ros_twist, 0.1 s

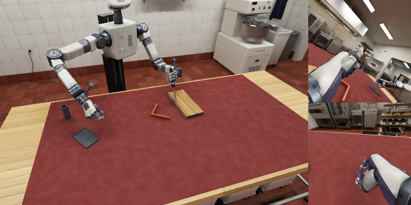R 547 -537 87, 33 53 -78, 86 -52 1, 0, tips 17 41 106, 19 53 107, 7 45 63, -10 43 56, -22 41 51. L 606 -58 200, -24 -97 -1, -88 22 -41, 0, tips 66 -95 79, 22 -45 78, 5 -42 77, -11 -41 76, -30 -49 78. Base. Camera 1376 -936 833, -57 57 -59, 71 70 0

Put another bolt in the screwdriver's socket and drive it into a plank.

right_twist: {linear: {x: 0.013, y: 0.077, z: 0.015}, angular: {x: 0.23, y: -0.11, z: 0.08}}
right_gripper: {position: 0.000}
right_thumb: {thumb_x: 0.000, thumb_y: 0.000, thumb_z: 0.000}
right_index: {index_x: 0.000, index_y: 0.000, index_z: 0.000}
right_middle: {middle_x: 0.000, middle_y: 0.000, middle_z: 0.000}
right_ring: {ring_x: 0.000, ring_y: 0.000, ring_z: 0.000}
right_little: {little_x: 0.000, little_y: 0.000, little_z: 0.000}
left_twist: {linear: {x: -0.004, y: -0.001, z: 0.027}, angular: {x: -0.05, y: -0.08, z: 0.00}}
left_gripper: {position: 0.000}
left_thumb: {thumb_x: 0.000, thumb_y: 0.000, thumb_z: 0.000}
left_index: {index_x: 0.000, index_y: 0.000, index_z: 0.000}
left_middle: {middle_x: 0.000, middle_y: 0.000, middle_z: 0.000}
left_ring: {ring_x: 0.000, ring_y: 0.000, ring_z: 0.000}
left_little: {little_x: 0.000, little_y: 0.000, little_z: 0.000}
cmd_vel: {linear: {x: 0.000, y: 0.000}, angular: {z: 0.00}}
